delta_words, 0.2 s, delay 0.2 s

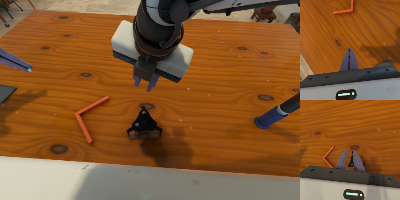R -17 287 240, -14 94 30, 93 23 -30, 25. L -426 327 349, 37 90 21, -58 40 -71, 4. Base. Head 4 57. Camera 453, 0 84 55, 100 0 0

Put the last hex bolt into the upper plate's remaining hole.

R right 1 up 14 away 10 tipaway 3 cw 22 tipleft 12 L right 98 up 8 near 5 ccw 1 tipright 10 close 4
